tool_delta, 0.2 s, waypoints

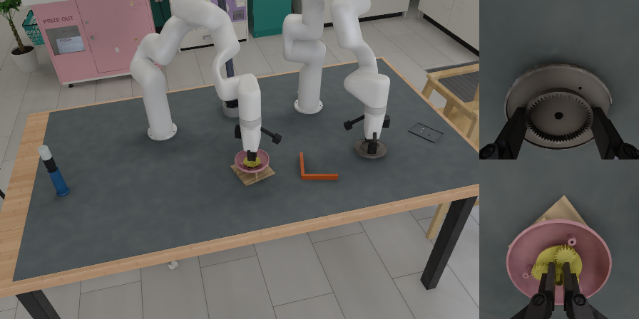R -11 999 1171, 0 100 1, -20 1 -98, 9. L 452 1050 1264, 3 100 -7, 13 7 99, 75. Camera 1082, -4 66 75, 100 6 0

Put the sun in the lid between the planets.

R501499502500501499496 L500500500500500500491
